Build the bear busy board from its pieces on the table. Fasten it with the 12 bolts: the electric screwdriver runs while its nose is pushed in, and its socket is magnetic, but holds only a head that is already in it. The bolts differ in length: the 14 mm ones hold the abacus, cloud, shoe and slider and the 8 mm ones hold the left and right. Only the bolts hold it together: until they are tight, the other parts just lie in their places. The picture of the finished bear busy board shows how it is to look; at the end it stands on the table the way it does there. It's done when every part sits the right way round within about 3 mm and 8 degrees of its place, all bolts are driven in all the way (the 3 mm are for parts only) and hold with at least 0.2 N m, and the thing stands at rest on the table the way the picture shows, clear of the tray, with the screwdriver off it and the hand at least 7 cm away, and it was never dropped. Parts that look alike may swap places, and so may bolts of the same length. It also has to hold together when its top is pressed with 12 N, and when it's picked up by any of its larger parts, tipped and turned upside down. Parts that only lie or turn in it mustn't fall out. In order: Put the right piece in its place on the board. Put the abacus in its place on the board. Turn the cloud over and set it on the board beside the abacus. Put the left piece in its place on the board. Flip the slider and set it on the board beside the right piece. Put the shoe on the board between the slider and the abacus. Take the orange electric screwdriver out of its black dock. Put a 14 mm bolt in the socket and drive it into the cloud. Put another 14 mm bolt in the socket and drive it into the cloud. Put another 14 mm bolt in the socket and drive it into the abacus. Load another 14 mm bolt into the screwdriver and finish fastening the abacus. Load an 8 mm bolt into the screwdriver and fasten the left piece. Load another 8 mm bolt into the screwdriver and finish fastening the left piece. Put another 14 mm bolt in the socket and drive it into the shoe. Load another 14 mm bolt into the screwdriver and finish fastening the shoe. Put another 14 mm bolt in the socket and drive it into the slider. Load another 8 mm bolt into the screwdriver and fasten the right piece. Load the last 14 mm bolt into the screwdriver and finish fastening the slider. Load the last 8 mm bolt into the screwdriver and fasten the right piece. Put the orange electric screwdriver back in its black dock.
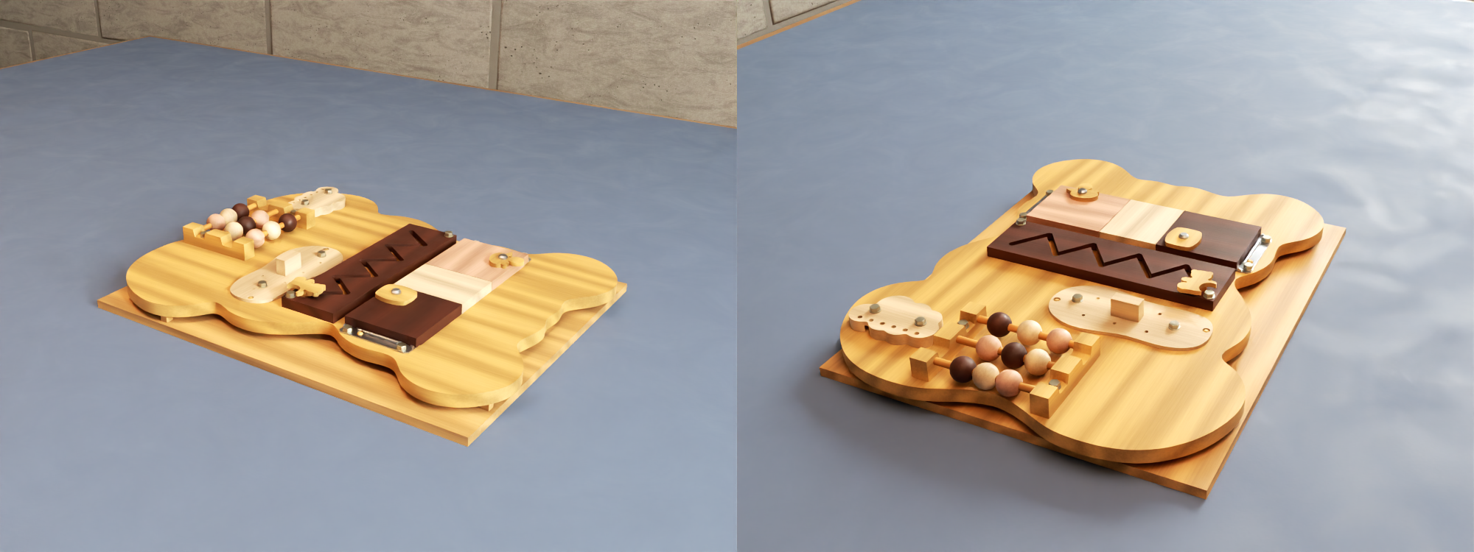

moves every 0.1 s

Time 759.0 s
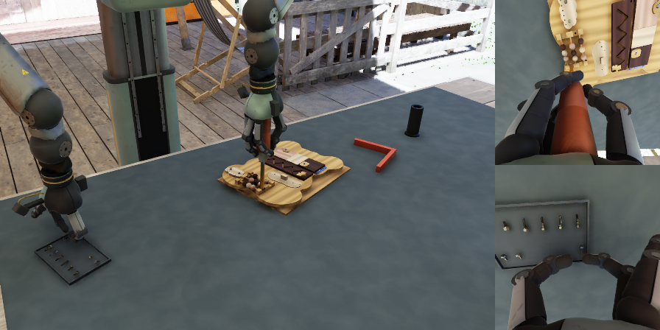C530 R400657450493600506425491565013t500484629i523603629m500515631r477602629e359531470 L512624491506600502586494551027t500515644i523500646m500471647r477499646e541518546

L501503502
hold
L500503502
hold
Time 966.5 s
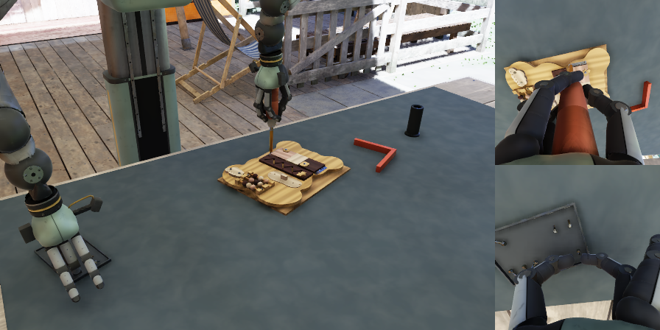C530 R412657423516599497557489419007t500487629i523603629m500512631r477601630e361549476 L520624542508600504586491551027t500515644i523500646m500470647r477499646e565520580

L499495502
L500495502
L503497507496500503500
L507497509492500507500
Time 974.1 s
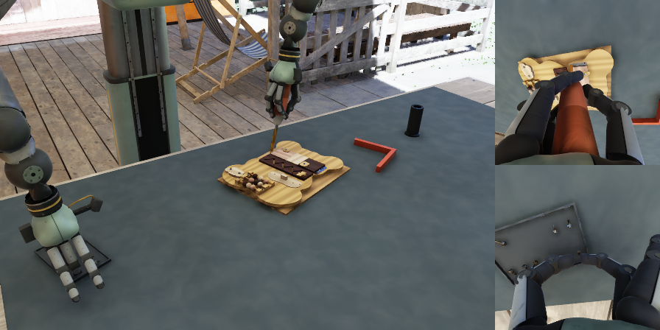C530 R412656423515599497557489419007t500487629i523603629m500512631r477601630e361549476 L526626548489598483585518550027t500515644i523500646m500470647r477499646e571520615

L498499500501500499500
L496498498503500497500
L495496496505500495500
L494496494506500495500
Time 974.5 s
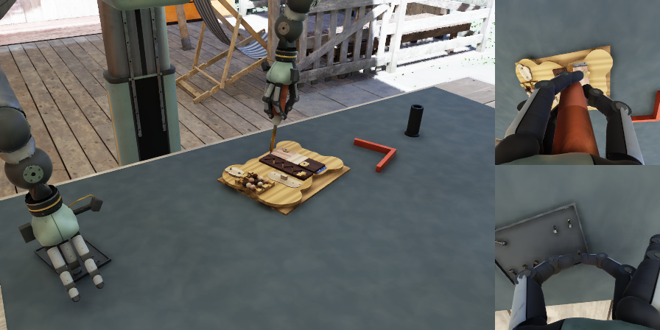C530 R412656423515599497557489419007t500487629i523603629m500512631r477601630e361549476 L524625547493599489585512551027t500515644i523500646m500470647r477499646e571520608

L493497493507500494500
L492497492507500493500e494496454
Re502500499 L492498493507500493500
L492498493506500494500e490499457
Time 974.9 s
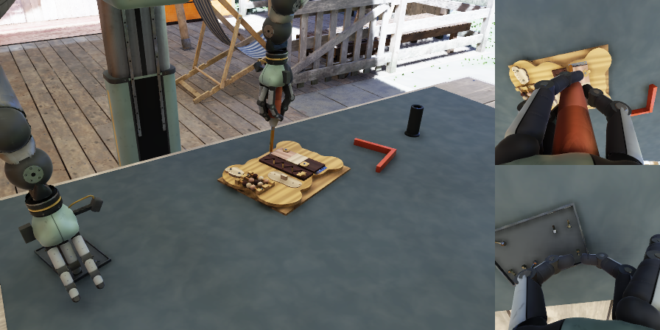C530 R412657423515599497557489419007t500487629i523603629m500512631r477601630e362548476 L521625544503600499586498551027t500515644i523500646m500470647r477499646e569519590

Re501503500 L492498494506500494500
L494498496504500496500
hold
hold
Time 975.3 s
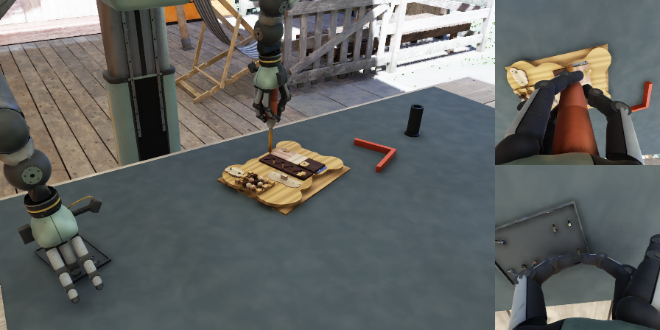C530 R412657422516599497557489419007t500487629i523603629m500512631r477601630e361549476 L519624542508600503585492551027t500515644i523500646m500470647r477499646e565518579

hold
hold
hold
hold
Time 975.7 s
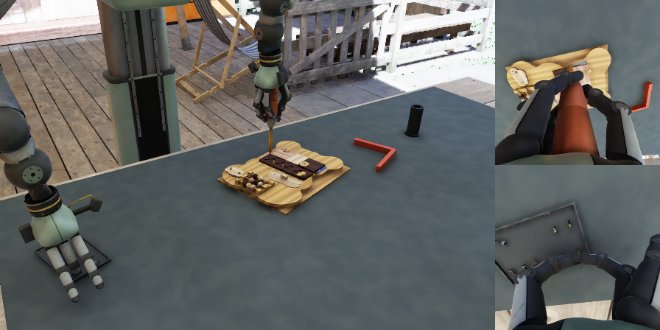C530 R412657422516599497557489419007t500487629i523603629m500512631r477601630e361549476 L520624542508600503585492551027t500515644i523500646m500470647r477499646e565518579

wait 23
L500498501
L500497501
L500495501
L500494501
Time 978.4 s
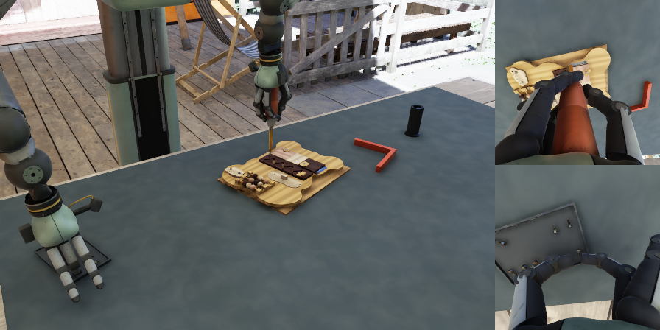C530 R412657422516599497557489419007t500487629i523603629m500512631r477601630e361549476 L520624542508600503586492551027t500515644i523500646m500470647r477499646e565517579

L503496504498500502500
L506499509494500506500
L509500512491500508500
L511500512490500509500
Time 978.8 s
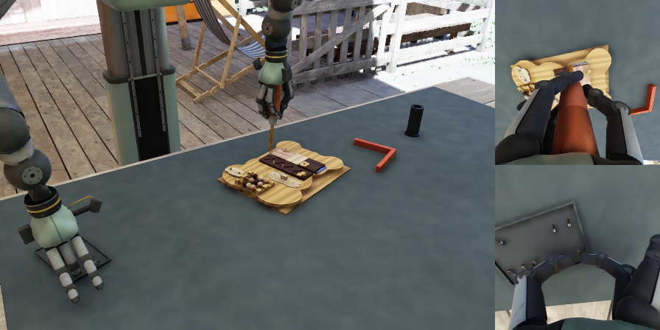C530 R412657422516599497557489419007t500487629i523603629m500512631r477601630e361549476 L522623544500600496586502551027t500515644i523500646m500470647r477499646e569518593

L510500511491500509500
L509501510491500508500
L506500507494500505500
L503499503497500502500
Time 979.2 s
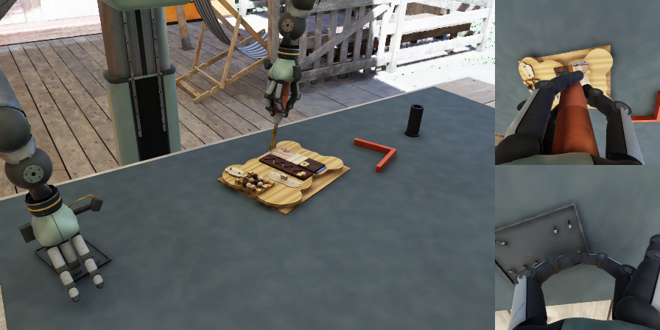C530 R412656423515599497557489419007t500487629i523603629m500512631r477601630e361549476 L526624548489598484585517550027t500515644i523500646m500470647r477499646e571519614

hold
hold
L499498501
hold
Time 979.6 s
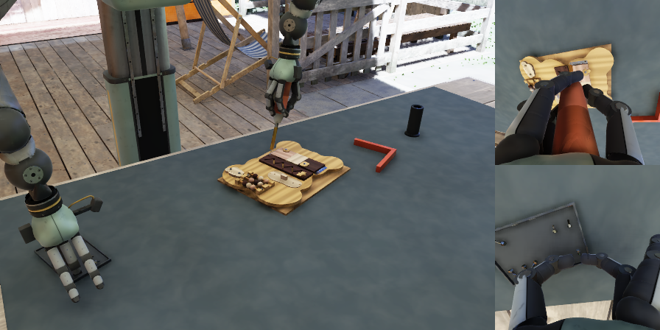C530 R412657422516599497557489419007t500487629i523603629m500512631r477601630e361549476 L526624548489598483585518550027t500515644i523500646m500470647r477499646e571519615

hold
hold
hold
hold
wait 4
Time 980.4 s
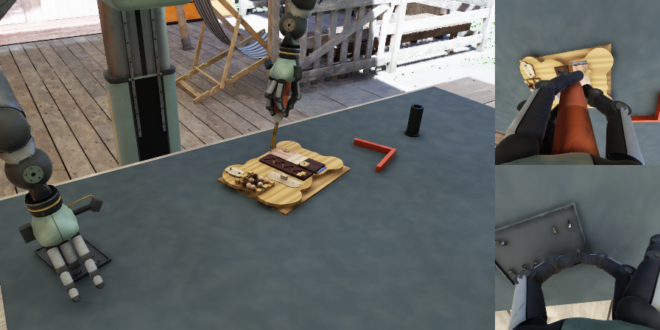C530 R412656423515599497557489419007t500487629i523603629m500512631r477601630e361549476 L526624548489598483585518550027t500515644i523500646m500470647r477499646e571519615

hold
hold
hold
hold
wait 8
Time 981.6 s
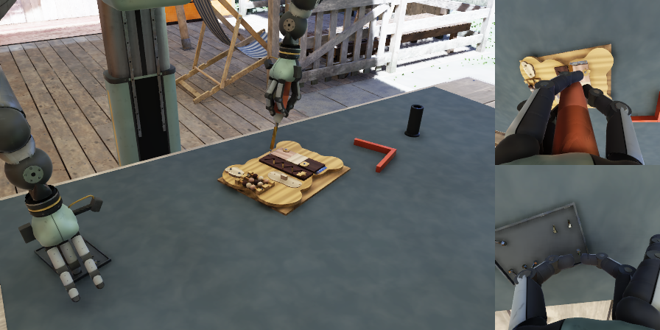C530 R412656423515599497557489419007t500487629i523603629m500512631r477601630e361549476 L526624548489598483585518550027t500515644i523500646m500470647r477499646e571519615

hold
hold
hold
hold
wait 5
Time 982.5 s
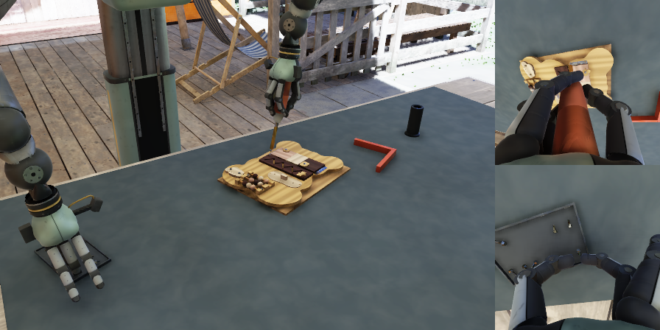C530 R412656423515599497557489419007t500487629i523603629m500512631r477601630e361549476 L526624548489598483585518550027t500515644i523500646m500470647r477499646e571519615

hold
hold
hold
hold
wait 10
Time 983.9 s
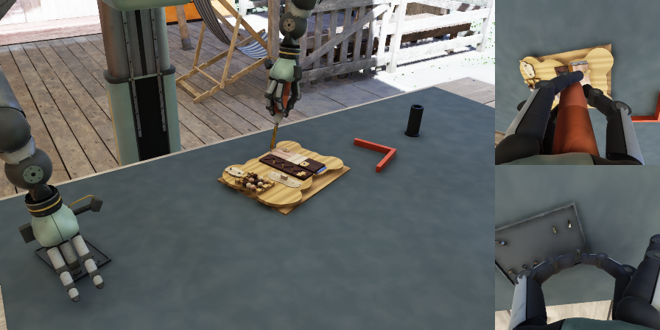C530 R412656423515599497557489419007t500487629i523603629m500512631r477601630e361549476 L526624548489598483585518550027t500515644i523500646m500470647r477499646e571519615

hold
hold
hold
hold
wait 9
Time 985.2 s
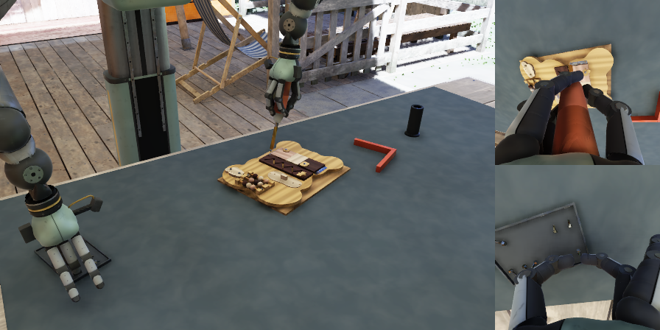C530 R412656423515599497557489419007t500487629i523603629m500512631r477601630e361549476 L526624548489598483585518550027t500515644i523500646m500470647r477499646e571519615

hold
hold
hold
hold
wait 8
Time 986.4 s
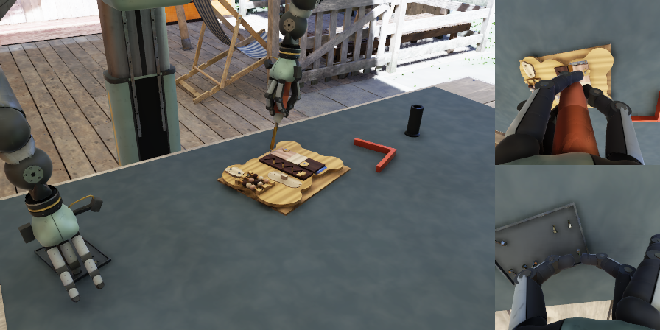C530 R412656423515599497557489419007t500487629i523603629m500512631r477601630e361549476 L526624548489598483585518550027t500515644i523500646m500470647r477499646e571519615

hold
hold
hold
hold
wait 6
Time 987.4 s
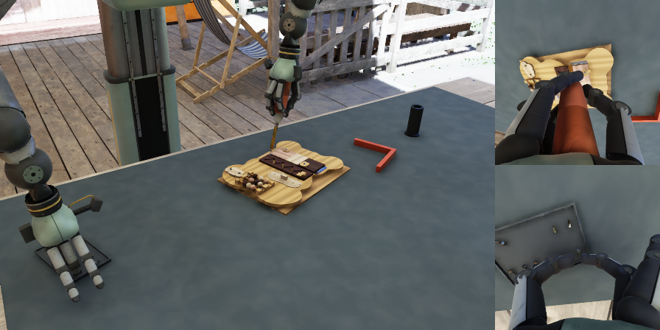C530 R412656423515599497557489419007t500487629i523603629m500512631r477601630e361549476 L526624548489598483585518550027t500515644i523500646m500470647r477499646e571519615

hold
hold
hold
hold
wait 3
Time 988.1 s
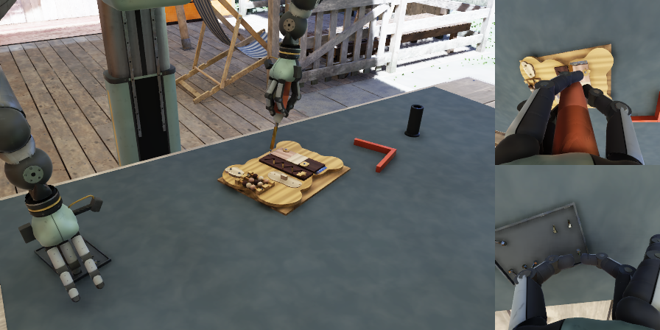C530 R412656423515599497557489419007t500487629i523603629m500512631r477601630e361549476 L526624548489598483585518550027t500515644i523500646m500470647r477499646e571519615

hold
hold
hold
hold
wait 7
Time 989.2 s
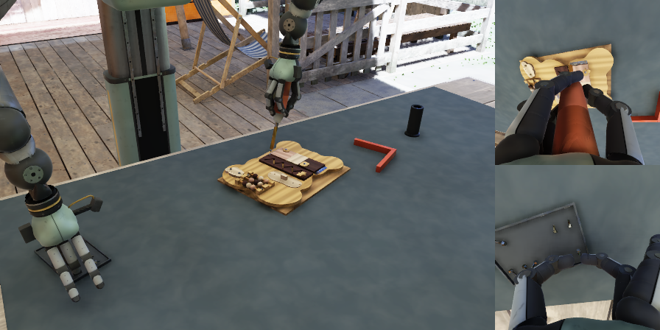C530 R412656423515599497557489419007t500487629i523603629m500512631r477601630e361549476 L526624548489598483585518550027t500515644i523500646m500470647r477499646e571519615

hold
hold
hold
hold
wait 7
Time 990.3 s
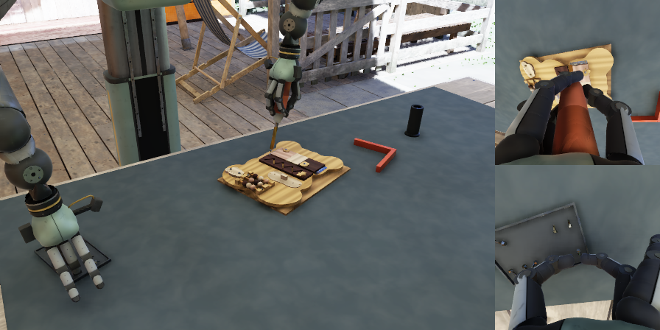C530 R412656423515599497557489419007t500487629i523603629m500512631r477601630e361549476 L526624548489598483585518550027t500515644i523500646m500470647r477499646e571519615

hold
hold
hold
hold
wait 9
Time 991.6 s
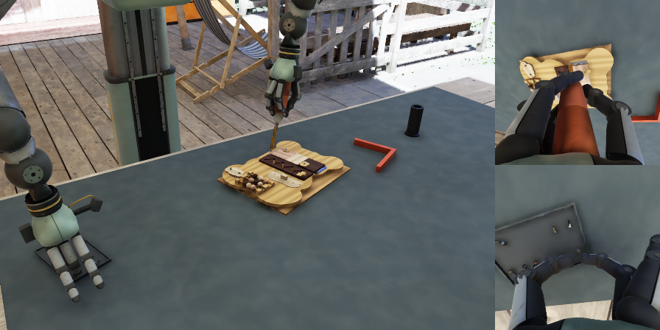C530 R412656423515599497557489419007t500487629i523603629m500512631r477601630e361549476 L526624548489598483585518550027t500515644i523500646m500470647r477499646e571519615

hold
hold
hold
hold
hold
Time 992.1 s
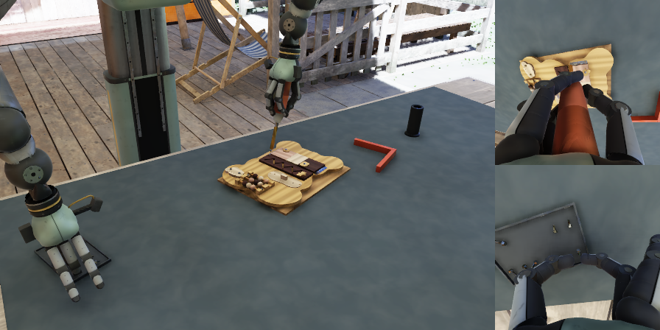C530 R412656423515599497557489419007t500487629i523603629m500512631r477601630e361549476 L526624548489598483585518550027t500515644i523500646m500470647r477499646e571519615

hold
hold
hold
hold
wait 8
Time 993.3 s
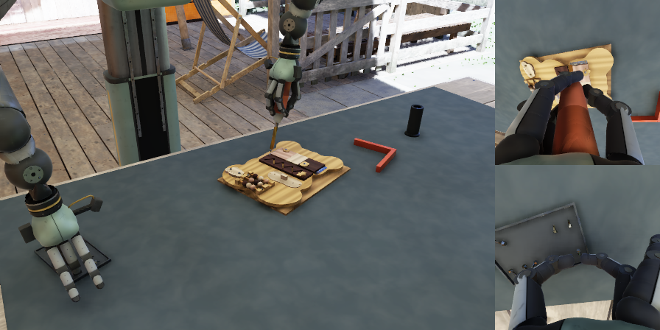C530 R412656423515599497557489419007t500487629i523603629m500512631r477601630e361549476 L526624548489598483585518550027t500515644i523500646m500470647r477499646e571519615

hold
hold
hold
hold
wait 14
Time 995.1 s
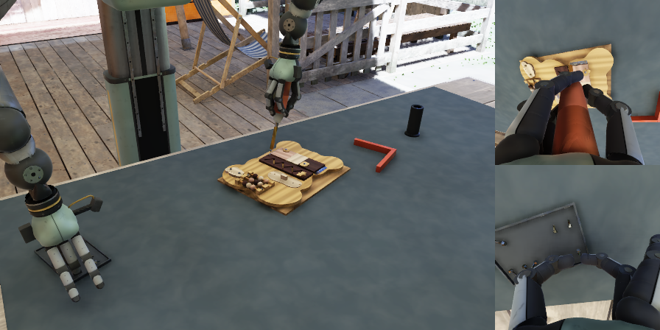C530 R412656423515599497557489419007t500487629i523603629m500512631r477601630e361549476 L526624548489598483585518550027t500515644i523500646m500470647r477499646e571519615

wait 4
L499501501
L499503501500500501500
L499503502
L499501502
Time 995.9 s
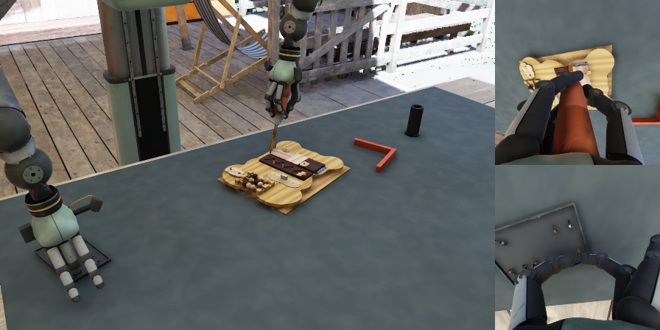C530 R412656422515599497557489419007t500487629i523603629m500512631r477601630e361549476 L526625548488598483585519550027t500515644i523500646m500470647r477499646e571519615

L499500502
L499500501
L500501502
hold
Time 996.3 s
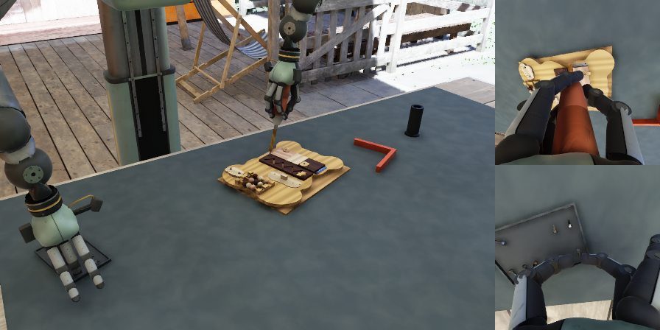C530 R412656423516599497557489419007t500487629i523603629m500512631r477601630e361549476 L526626548488598483585519550027t500515644i523500646m500470647r477499646e571520615

L500499501501500499500
L499498500
L497497498503500497500
L496497496505500495500
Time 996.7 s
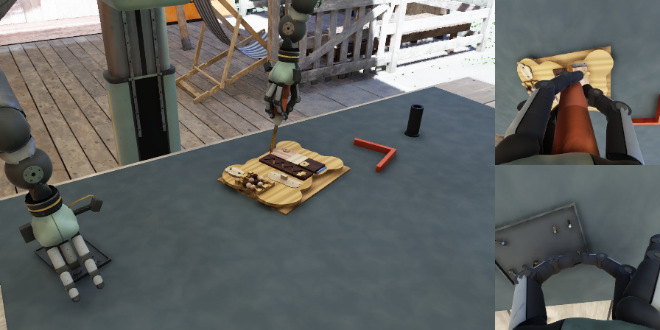C530 R412656423515599497557489419007t500487629i523603629m500512631r477601630e361549476 L525626548490598486585516551027t500515644i523500646m500470647r477499646e571520611

L494497494506501495500
L493496494507500494500r500501500
L492496494507500493500
L492497493507500493500
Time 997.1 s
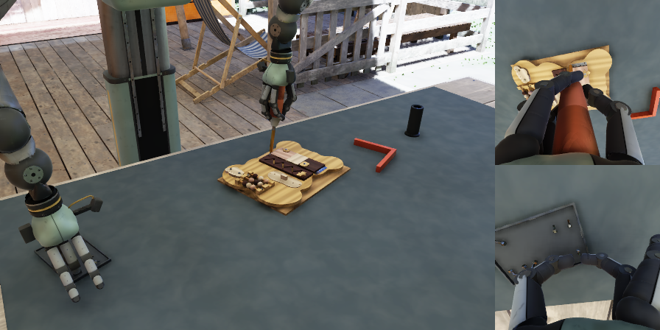C530 R412657422515599497557489419007t500487629i523603629m500512631r477601630e361549476 L523625545499600495586504551027t500515644i523500646m500470647r477499646e570519595

L492497493507500493500
L492497493507500494500
L495498496504500496500
hold
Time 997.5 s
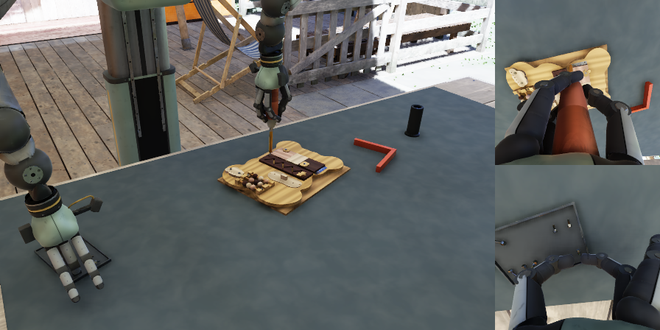C530 R412657422516599497557489419007t500487629i523603629m500512631r477601630e361549476 L520625542508600504586492551027t500515644i523500646m500470647r477499646e565519580

hold
hold
hold
hold
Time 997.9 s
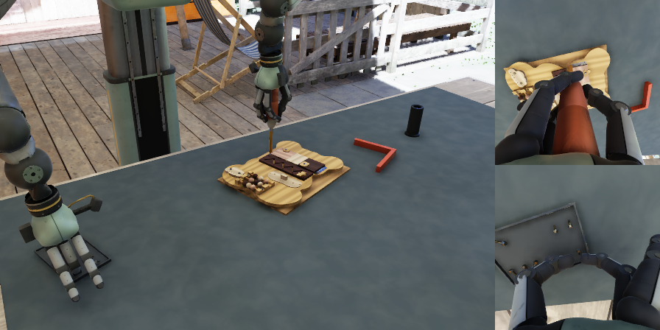C530 R412656423516599497557489419007t500487629i523603629m500512631r477601630e361549476 L520625542508600503586492551027t500515644i523500646m500470647r477499646e565519580

hold
hold
hold
hold
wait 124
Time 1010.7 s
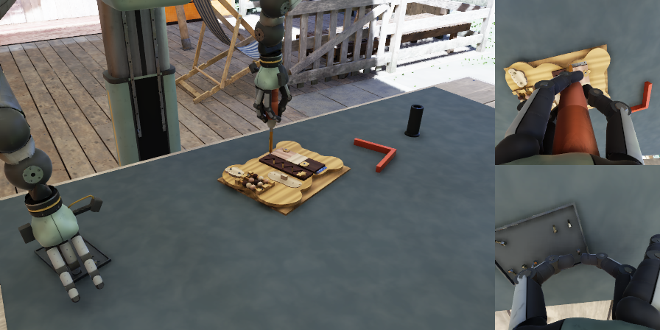C530 R412657422516599497557489419007t500487629i523603629m500512631r477601630e361549476 L520625542508600503586492551027t500515644i523500646m500470647r477499646e565519580

hold
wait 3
L500501501
L500502501
L500502501
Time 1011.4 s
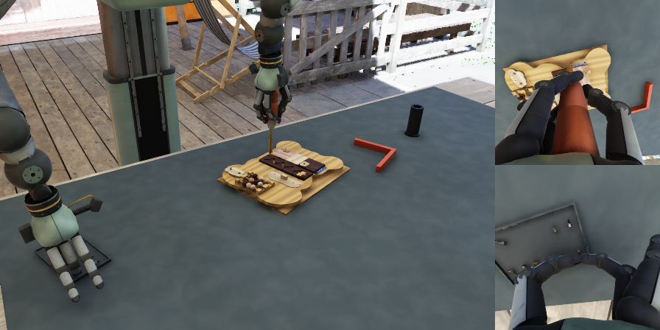C530 R412656422516599497557489419007t500487629i523603629m500512631r477601630e361549476 L520625542508600503586492551027t500515644i523500646m500470647r477499646e565520580

L500502502
L500503502
hold
L500503501
